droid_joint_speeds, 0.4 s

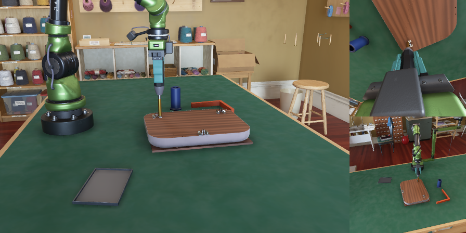R joints 27 2 15 119 -19 69 -17, 312 -69 172, 0 1 -100, -24 -97 -1, 32. Camera 200 -1078 375, 15 94 -32, 99 -16 -1

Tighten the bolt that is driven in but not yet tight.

[0.00, -0.03, -0.01, -0.03, -0.02, 0.08, -0.04, 0.99]
